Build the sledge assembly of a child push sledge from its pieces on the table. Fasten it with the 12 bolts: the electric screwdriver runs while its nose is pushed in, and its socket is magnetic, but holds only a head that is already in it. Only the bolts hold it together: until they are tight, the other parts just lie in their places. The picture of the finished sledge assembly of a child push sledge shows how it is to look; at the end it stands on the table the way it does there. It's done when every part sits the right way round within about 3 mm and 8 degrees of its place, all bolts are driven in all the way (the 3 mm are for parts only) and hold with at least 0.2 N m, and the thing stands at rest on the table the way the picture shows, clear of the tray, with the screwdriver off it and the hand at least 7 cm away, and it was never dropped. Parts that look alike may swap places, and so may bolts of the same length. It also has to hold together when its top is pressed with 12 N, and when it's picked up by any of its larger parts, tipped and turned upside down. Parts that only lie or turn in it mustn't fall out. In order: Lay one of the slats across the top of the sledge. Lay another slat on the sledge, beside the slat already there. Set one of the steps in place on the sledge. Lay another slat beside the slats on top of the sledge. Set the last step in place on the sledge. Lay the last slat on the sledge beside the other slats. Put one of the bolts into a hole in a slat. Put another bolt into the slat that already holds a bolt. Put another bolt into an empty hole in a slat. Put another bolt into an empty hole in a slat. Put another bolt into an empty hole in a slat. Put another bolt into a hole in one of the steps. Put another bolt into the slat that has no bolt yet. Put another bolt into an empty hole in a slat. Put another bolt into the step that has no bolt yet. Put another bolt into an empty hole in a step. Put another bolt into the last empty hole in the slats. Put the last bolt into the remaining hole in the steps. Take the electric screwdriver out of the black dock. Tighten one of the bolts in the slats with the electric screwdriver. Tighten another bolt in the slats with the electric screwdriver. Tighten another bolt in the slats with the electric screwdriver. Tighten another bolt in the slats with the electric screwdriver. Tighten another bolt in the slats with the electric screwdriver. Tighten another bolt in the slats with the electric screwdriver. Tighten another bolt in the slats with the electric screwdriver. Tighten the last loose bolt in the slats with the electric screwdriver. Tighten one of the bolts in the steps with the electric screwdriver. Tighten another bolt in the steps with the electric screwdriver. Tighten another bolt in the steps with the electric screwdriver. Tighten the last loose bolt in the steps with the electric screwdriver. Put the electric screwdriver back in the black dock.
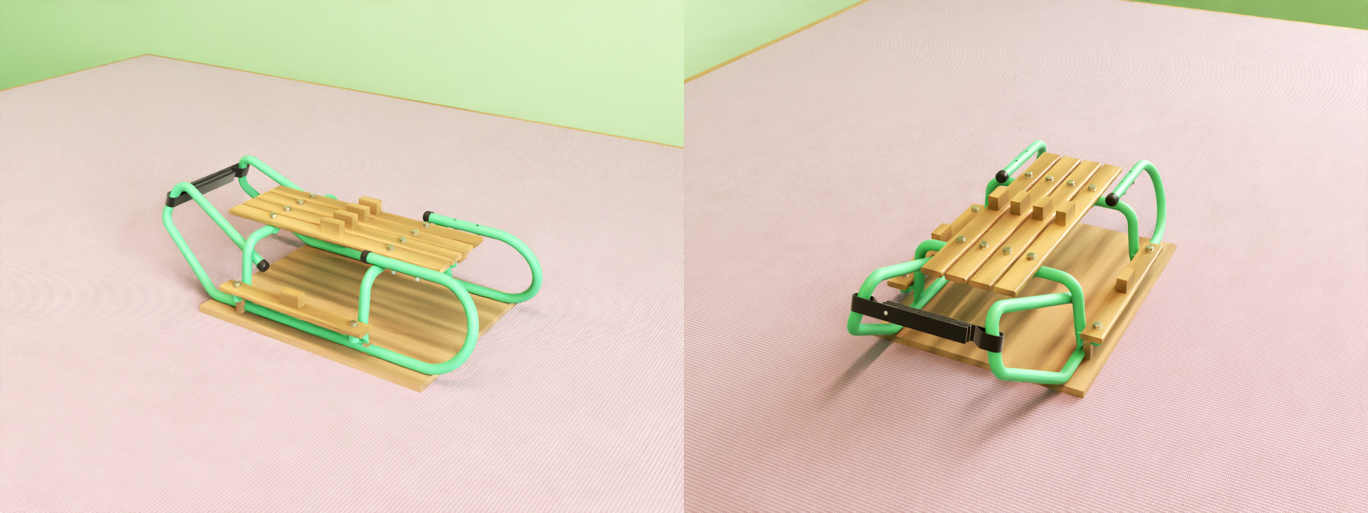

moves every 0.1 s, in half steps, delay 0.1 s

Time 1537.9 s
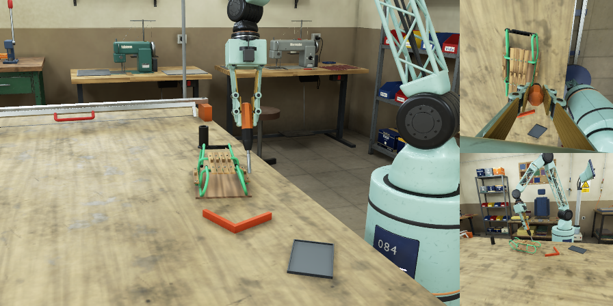C518 R514584611503597476599501516033e577419585

R492506491
R494504495
R497504497
R500502500
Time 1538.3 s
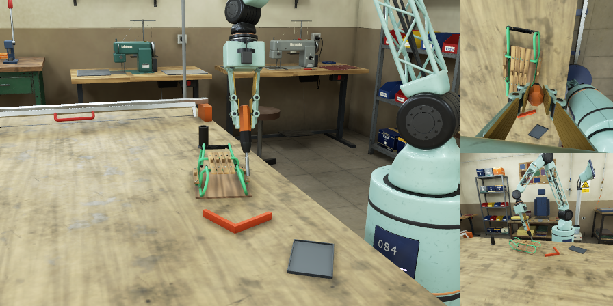C518 R513586609503597476599501516033e575419585

R501502499
hold
R500498497
R500498494
